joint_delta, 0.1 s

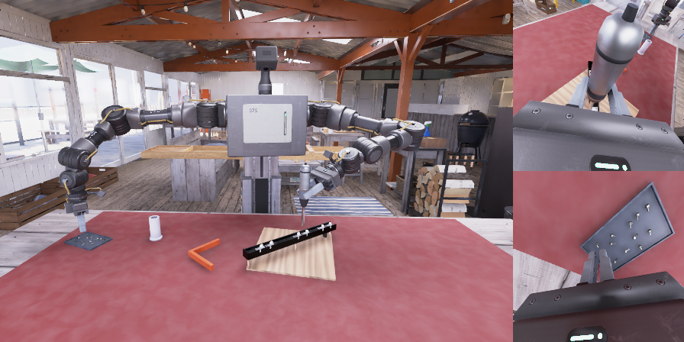R joints 82 90 -120 71 -54 12 132, 252 -762 39, 0 0 -100, 85 53 0, 7. L joints 74 52 -94 126 -20 -7 -107, 461 78 221, 23 -85 -48, -97 -26 0, 35. Torso joints 745. Base. Camera 1359 -188 527, -96 11 -24, 11 99 0

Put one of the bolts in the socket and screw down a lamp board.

R496497497498507503503502 L500501500501501500500465 B500500500
